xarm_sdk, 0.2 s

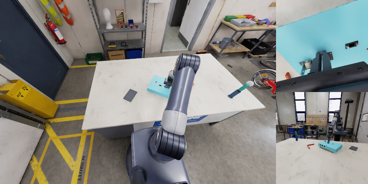R 594 -237 81, 18 -11 -98, 52 85 0, 6. Base. Head -6 54. Camera 14 145 843, 58 -6 -81, -10 -99 0
arm.set_servo_cartesian([594.1, -236.9, 81.2, -179.9, 12.1, 148.6])
arm.set_gripper_position(47)
base.move(0.0, 0.0, 0.0)
head.move(-5.9, 53.9)

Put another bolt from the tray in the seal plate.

arm.set_servo_cartesian([594.7, -237.9, 80.5, -179.9, 12.0, 148.6])
arm.set_gripper_position(132)
